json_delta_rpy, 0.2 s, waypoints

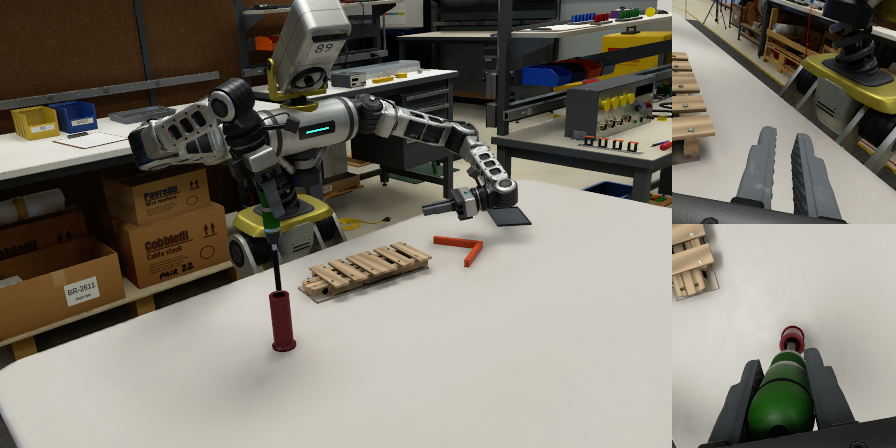R 471 -382 1046, 6 25 -97, 98 -22 1, 31. L 315 190 856, -63 -76 -16, -77 64 0, 14. Base. Camera 1396 -961 1398, -74 58 -34, 63 77 -7

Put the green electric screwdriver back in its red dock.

{"right": {"position": {"x": 0.0, "y": 0.0, "z": -30.0}, "rotation": {"roll": 0.1, "pitch": 0.2, "yaw": 0.9}, "grip": 0.19}, "left": {"position": {"x": 0.4, "y": -0.8, "z": -0.4}, "rotation": {"roll": 0.0, "pitch": -0.2, "yaw": 0.0}}, "base": {"forward": -0.1, "left": 0.1, "turn_left": 0.0}}
